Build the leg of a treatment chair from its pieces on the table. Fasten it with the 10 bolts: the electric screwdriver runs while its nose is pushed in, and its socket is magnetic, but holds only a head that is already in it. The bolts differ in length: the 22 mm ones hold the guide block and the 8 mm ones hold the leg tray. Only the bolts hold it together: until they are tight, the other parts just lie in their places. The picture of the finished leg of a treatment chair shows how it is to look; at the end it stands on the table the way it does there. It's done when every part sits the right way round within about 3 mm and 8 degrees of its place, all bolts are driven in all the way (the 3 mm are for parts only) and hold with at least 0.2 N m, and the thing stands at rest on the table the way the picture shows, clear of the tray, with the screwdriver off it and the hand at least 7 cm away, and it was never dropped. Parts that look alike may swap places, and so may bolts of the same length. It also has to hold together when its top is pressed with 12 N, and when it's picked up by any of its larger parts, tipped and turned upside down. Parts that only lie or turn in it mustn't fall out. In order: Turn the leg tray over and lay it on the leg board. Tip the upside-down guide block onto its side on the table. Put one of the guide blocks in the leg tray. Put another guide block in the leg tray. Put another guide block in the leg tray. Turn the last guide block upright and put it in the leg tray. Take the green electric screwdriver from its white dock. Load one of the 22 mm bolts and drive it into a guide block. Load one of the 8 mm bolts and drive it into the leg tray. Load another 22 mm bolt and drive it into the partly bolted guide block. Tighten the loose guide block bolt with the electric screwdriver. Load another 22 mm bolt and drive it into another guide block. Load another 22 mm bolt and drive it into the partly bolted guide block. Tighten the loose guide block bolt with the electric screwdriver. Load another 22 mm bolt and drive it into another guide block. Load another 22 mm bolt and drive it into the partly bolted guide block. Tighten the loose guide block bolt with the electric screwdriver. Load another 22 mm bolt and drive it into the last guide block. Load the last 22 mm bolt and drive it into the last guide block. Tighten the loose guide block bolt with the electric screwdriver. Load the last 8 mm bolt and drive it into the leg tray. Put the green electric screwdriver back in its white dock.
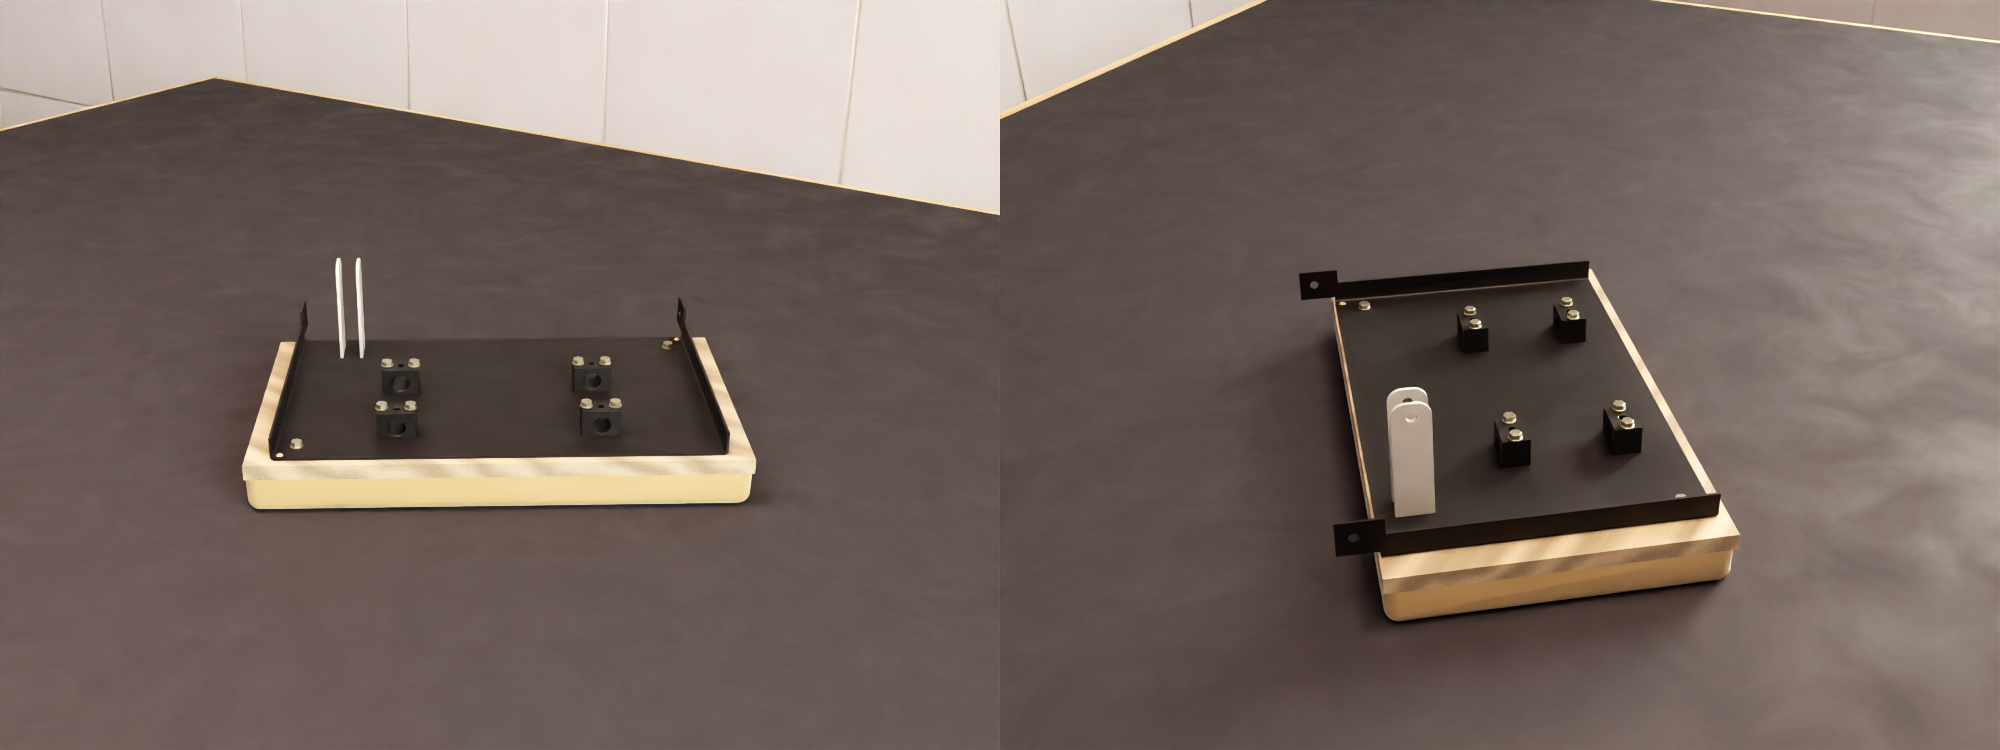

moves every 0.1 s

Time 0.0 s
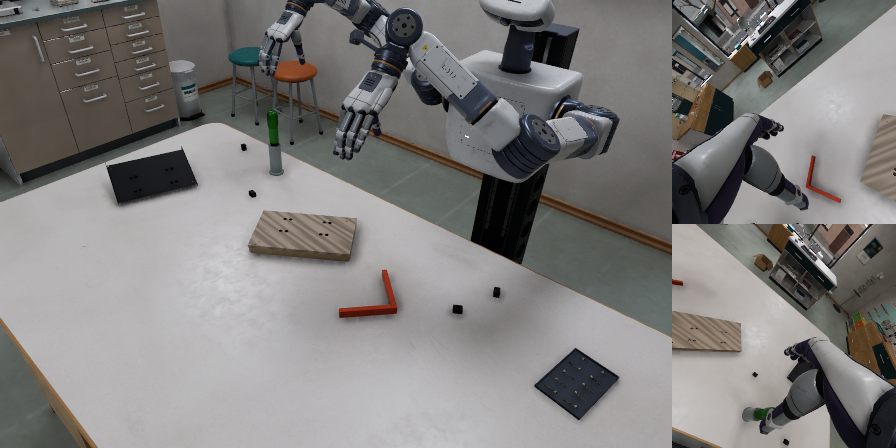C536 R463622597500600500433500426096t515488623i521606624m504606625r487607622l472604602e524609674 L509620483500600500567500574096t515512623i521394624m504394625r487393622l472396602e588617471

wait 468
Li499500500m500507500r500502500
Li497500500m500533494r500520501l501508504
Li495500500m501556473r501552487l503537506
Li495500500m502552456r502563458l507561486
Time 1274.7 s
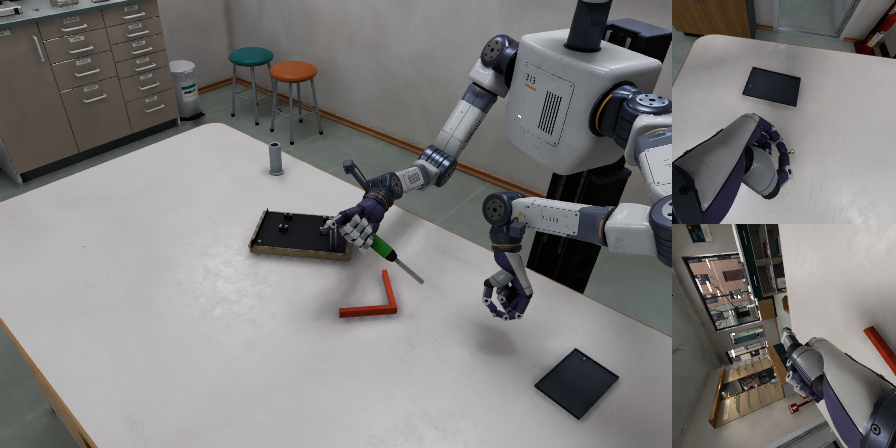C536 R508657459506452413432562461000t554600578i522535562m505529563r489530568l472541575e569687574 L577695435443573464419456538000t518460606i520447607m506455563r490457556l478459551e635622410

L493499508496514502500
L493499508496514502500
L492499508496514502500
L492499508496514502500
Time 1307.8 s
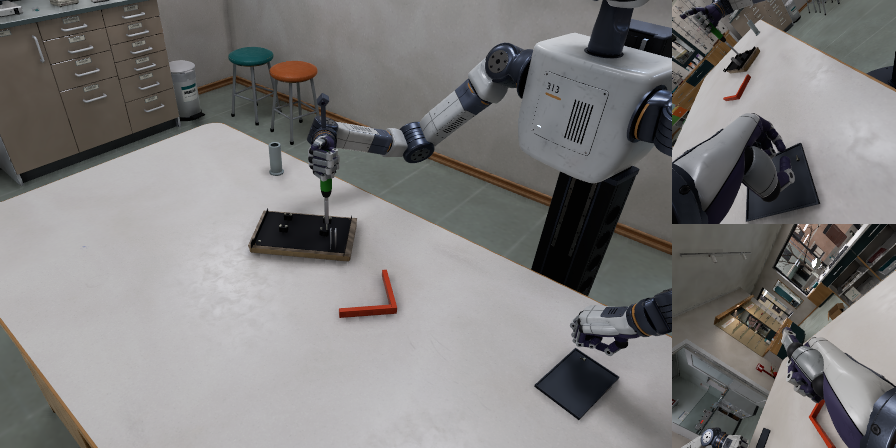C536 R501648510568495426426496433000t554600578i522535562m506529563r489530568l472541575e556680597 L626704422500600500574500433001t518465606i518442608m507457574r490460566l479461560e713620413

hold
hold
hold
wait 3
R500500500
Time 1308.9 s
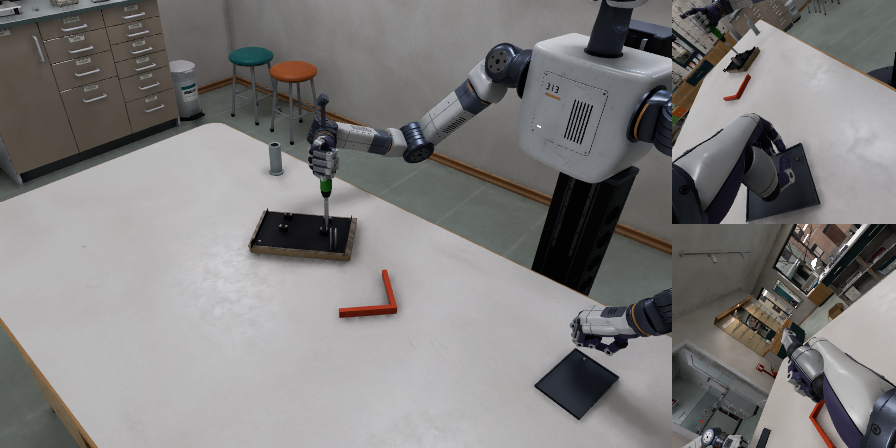C536 R501647510568494427426496432000t554600578i522535562m505529563r489530568l472541575e556680597 L626704422500600500574500433001t518465606i518442608m507457574r490460566l479461560e713620413

hold
hold
hold
hold
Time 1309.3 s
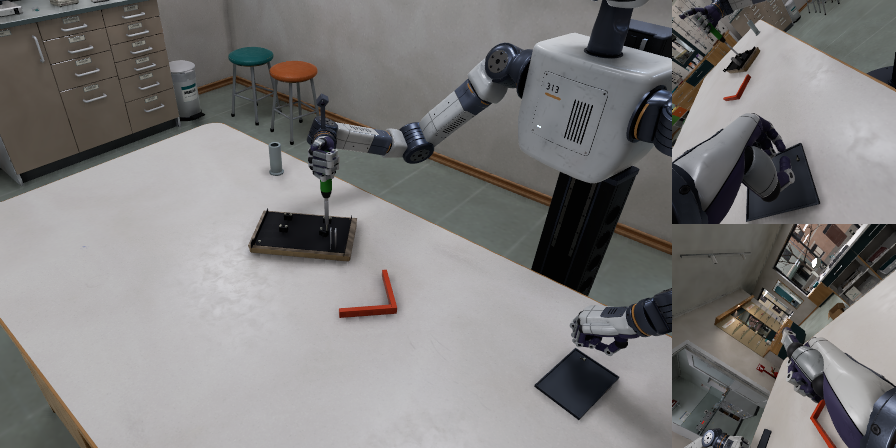C536 R501647510568494427426496432000t554600578i522535562m505529563r489530568l472541575e556680597 L626704422500600500574500433001t518465606i518442608m507457574r490460566l479461560e713620413

hold
hold
R501500500
R501501500
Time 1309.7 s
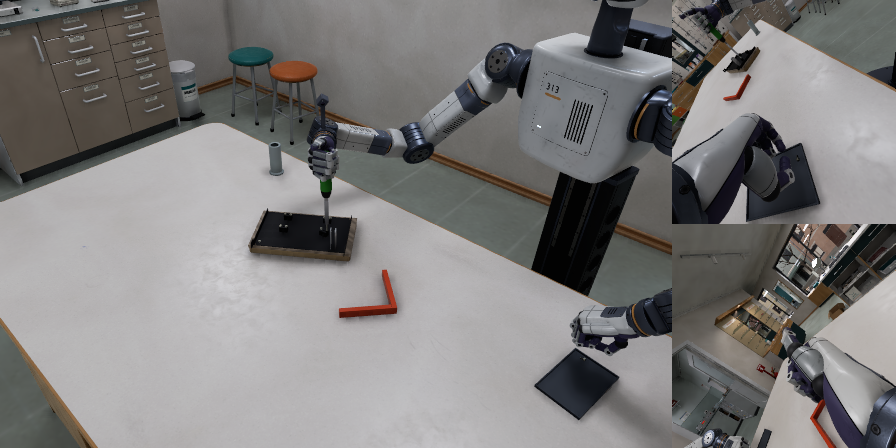C536 R501647510568494427426496433000t554600578i522535562m505529563r489530568l472541575e556680597 L626704422500600500574500433001t518465606i518442608m507457574r490460566l479461560e713620413

hold
R500501501
hold
hold
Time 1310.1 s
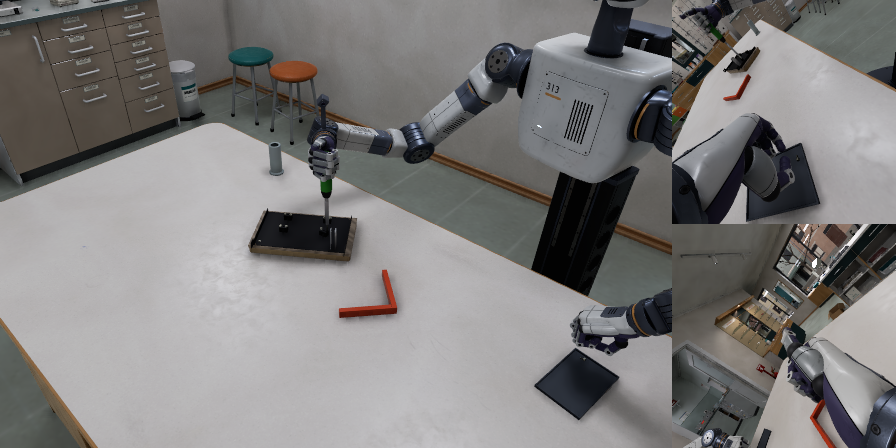C536 R501647510568494427426496433000t554600578i522535562m506529563r489530568l472541575e556680597 L626704422500600500574500433001t518465606i518442608m507457574r490460566l479461560e713620413

hold
hold
hold
hold
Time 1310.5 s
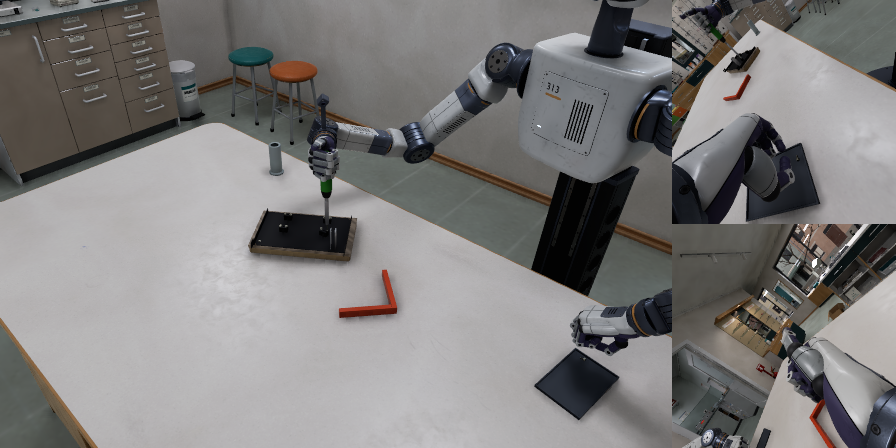C536 R501648510568494427426496433000t554600578i522535562m506529563r489530568l472541575e556680597 L626704422500600500574500433001t518465606i518442608m507457574r490460566l479461560e713620413

hold
hold
Re503503494
hold
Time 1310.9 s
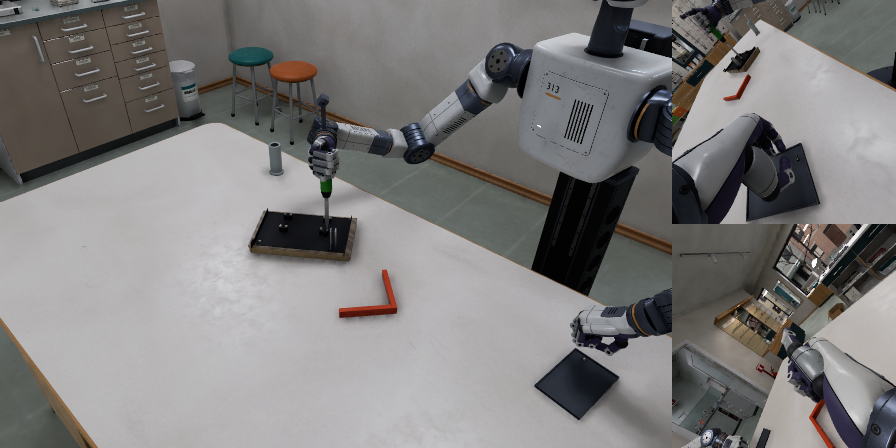C536 R501648510568494426426496433000t554600578i522535562m506529562r489530568l472541575e556680596 L626704422500600500574500433001t518465606i518442608m507457574r490460566l479461560e713620413

hold
hold
hold
hold
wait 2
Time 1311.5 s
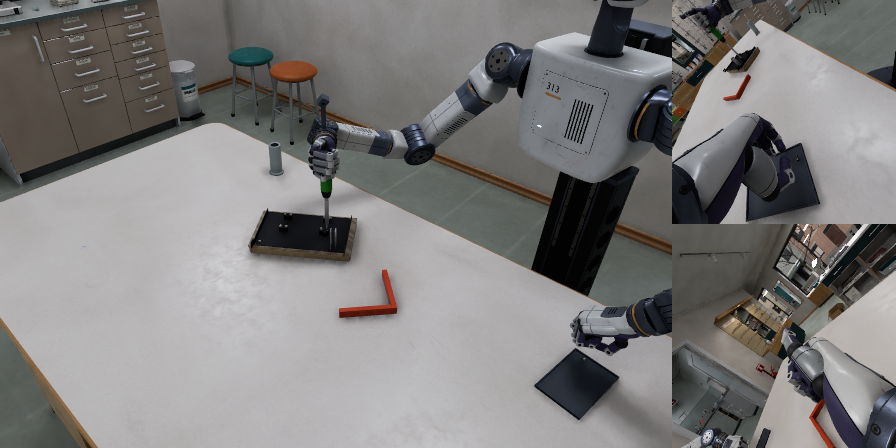C536 R502648510568494427426496433000t554600578i522535562m506529562r489530568l472541575e557681595 L626704422500600500574500433001t518465606i518442608m507457574r490460566l479461560e713620413

hold
hold
hold
R499499500
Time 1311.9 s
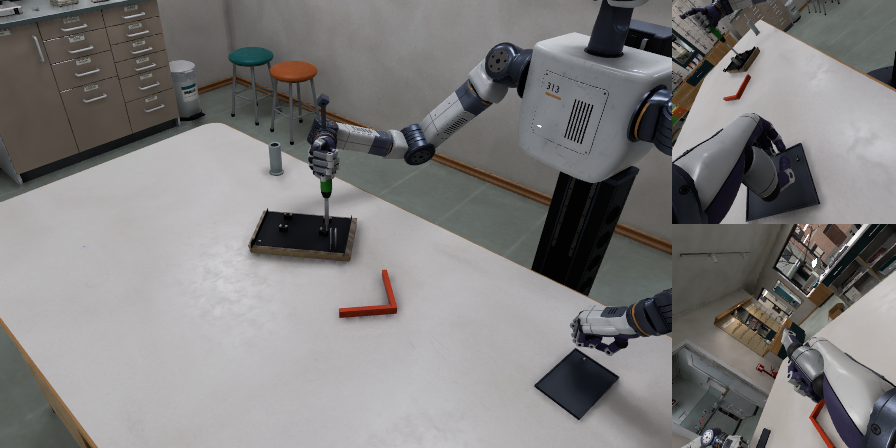C536 R502648510568494427426496433000t554600578i522535562m506529562r489530568l472541575e557681595 L626704422500600500574500433001t518465606i518442608m507457574r490460566l479461560e713620413

R499499499
R498498498
R499499497
hold
